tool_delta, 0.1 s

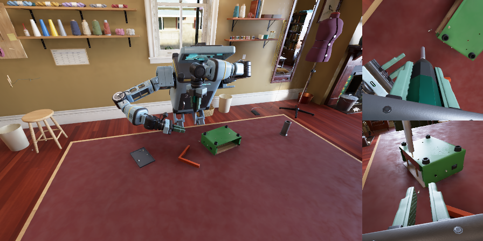R 11 576 858, 96 28 3, 6 -9 -99, 20. L 85 416 872, 0 100 0, 73 0 -68, 31. Base. Camera 688, 0 51 86, 100 0 0

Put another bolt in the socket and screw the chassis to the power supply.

R471520461505469487502 L505519500500500524484 B500500500
